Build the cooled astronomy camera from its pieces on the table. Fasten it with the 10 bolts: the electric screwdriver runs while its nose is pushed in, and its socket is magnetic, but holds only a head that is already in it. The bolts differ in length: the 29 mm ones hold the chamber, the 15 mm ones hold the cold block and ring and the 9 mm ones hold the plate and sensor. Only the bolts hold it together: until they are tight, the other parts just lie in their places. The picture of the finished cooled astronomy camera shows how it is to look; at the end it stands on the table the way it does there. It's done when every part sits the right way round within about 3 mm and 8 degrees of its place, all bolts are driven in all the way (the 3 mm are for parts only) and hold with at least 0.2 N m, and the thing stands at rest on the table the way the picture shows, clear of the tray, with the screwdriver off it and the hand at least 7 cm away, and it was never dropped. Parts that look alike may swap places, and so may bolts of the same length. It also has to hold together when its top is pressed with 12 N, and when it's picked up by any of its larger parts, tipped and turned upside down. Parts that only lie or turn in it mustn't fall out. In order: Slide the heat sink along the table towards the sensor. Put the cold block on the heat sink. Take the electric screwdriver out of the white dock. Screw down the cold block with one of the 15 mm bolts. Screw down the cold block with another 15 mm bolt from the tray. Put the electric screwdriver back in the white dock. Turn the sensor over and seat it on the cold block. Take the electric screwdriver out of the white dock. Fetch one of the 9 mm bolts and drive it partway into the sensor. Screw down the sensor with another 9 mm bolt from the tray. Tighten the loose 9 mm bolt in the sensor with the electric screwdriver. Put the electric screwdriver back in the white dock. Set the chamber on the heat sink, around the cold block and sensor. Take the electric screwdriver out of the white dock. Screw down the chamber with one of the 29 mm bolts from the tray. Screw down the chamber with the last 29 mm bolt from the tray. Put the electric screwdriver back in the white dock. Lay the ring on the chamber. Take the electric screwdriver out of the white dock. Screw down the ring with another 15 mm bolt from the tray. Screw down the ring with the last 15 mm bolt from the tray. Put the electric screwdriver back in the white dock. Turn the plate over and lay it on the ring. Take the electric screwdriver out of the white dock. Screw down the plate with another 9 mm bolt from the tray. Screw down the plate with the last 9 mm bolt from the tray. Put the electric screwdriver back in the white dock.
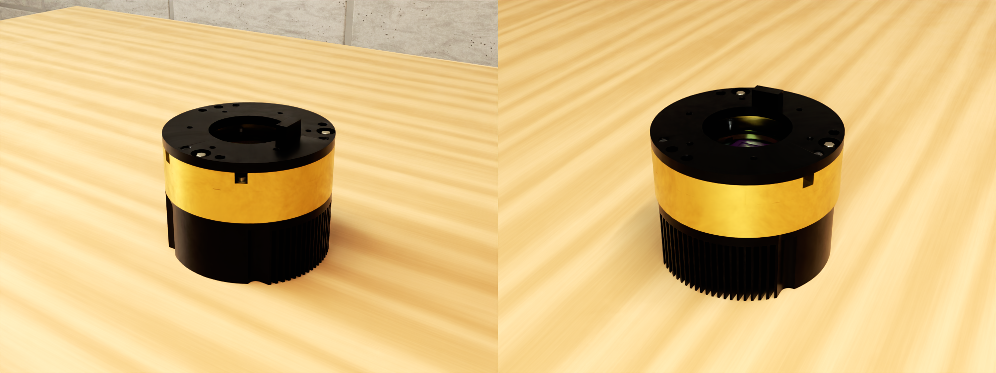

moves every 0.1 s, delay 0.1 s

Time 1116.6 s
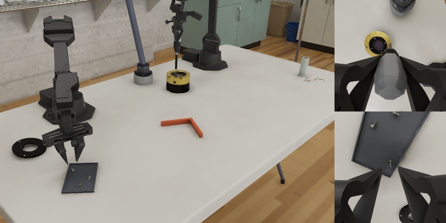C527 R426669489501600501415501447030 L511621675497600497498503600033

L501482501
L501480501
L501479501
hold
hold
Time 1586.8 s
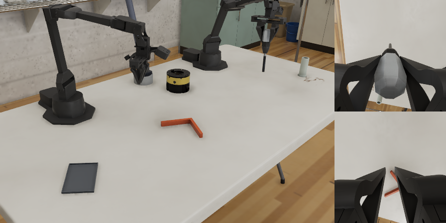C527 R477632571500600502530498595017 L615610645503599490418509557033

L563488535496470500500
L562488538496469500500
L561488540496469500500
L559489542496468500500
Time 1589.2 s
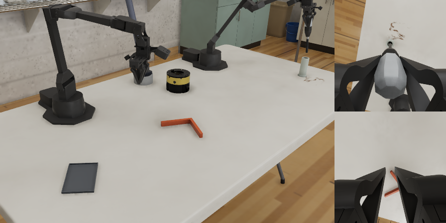C527 R477632571501600502530498595017 L687609719514599495449502414033

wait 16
L499491501
L500495501499500498500
L501500501500500499500
L502503502500500500500
L503506502500500501500
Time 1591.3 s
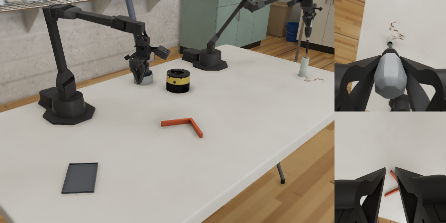C527 R477632571501600502530498595017 L687611719513599495449502414033

L504507502
L503505502
hold
L501497501
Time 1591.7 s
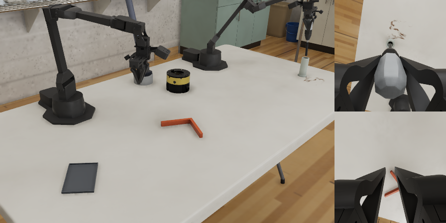C527 R477632571501600502530498595017 L688614719511599495449502414033

hold
hold
hold
L500493501
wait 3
L500493501
L500497501500500499500
L501503501
L502512500500500501500
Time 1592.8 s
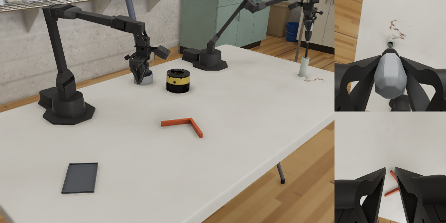C527 R477632571501600502530498595017 L689615719511599495449502414033

L504520499500501502500
L505523498501501503500
L506526497501501503500
L506526497501500502500
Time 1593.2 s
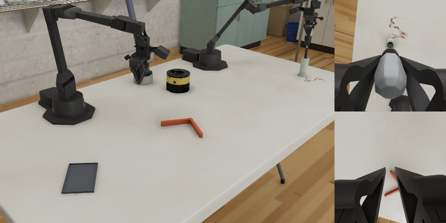C527 R477632571501600502530498595017 L690623719507600497449500414033

L505523496501500501500
L502512497500500499500
L500499497499500496500
L499491498499500495500
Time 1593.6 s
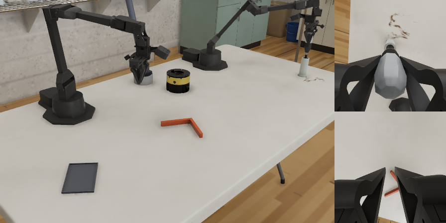C527 R477632571501600502530498595017 L691632718503600498449500414033

L499486499
hold
hold
hold
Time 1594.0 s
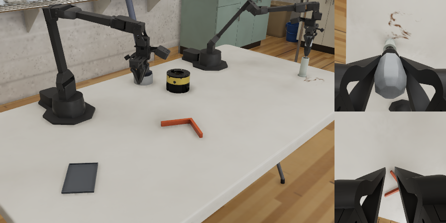C527 R477632571501600502530498595017 L691636718503600498449500414033

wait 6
L499474500
L499476501
L499479501
L499482502
L500483502
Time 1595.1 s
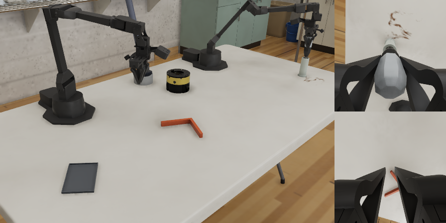C527 R477632571501600502530498595017 L691637718502600498449500414033

L500483502498500493500
L500482502
L500479502
hold
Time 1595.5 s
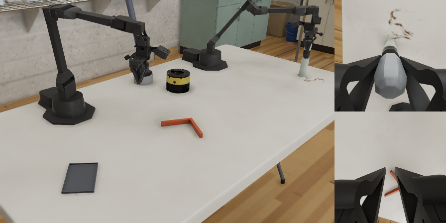C527 R477632571501600502530498595017 L691641718502600498449500414033

hold
hold
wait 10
L500474501498500494527
hold
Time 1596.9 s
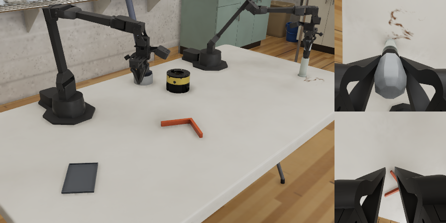C527 R477632571501600502530498595017 L691641718503600498449500414033

hold
hold
hold
hold
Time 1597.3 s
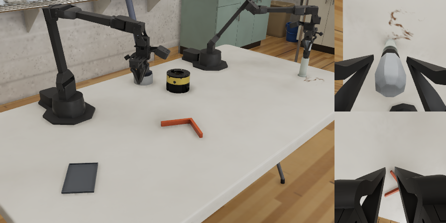C527 R477632571501600502530498595017 L691641718503600498449500414060

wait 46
L499475501
L495472503
L490467506
L485461509498500496500
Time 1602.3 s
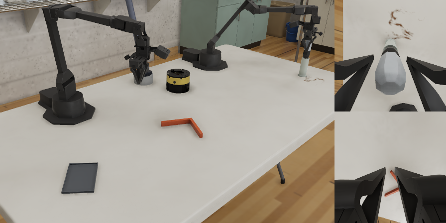C527 R477632571501600502530498595017 L691640718503600498449500414060

L480455512
L474452516
L469450519499500496500
L467452520
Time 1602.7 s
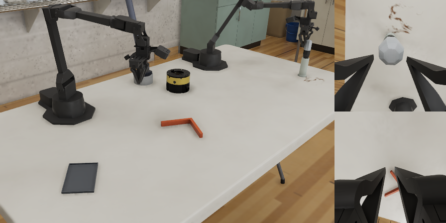C527 R477632571501600502530498595017 L685634722503600498449500414060

L468455518
L473462515499500496500
L479469512
L485475508
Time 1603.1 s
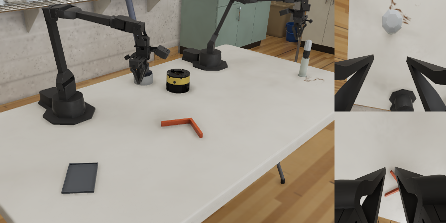C527 R477632571501600502530498595017 L677626726503600498449500414060

hold
hold
hold
hold
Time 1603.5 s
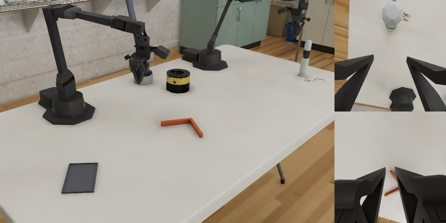C527 R477632571501600502530498595017 L675625727503600498449500414060

hold
hold
hold
hold
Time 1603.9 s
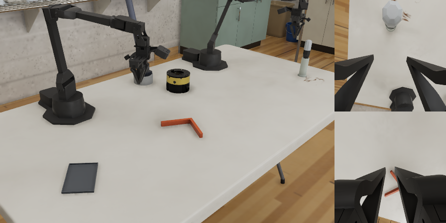C527 R477632571501600502530498595017 L675625727503600498449500414060

hold
hold
hold
hold
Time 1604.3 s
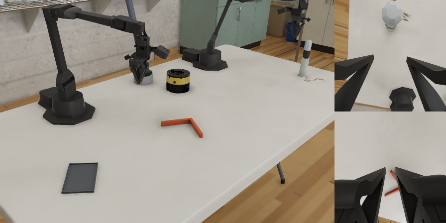C527 R477632571501600502530498595017 L675625727503600498449500414060

done
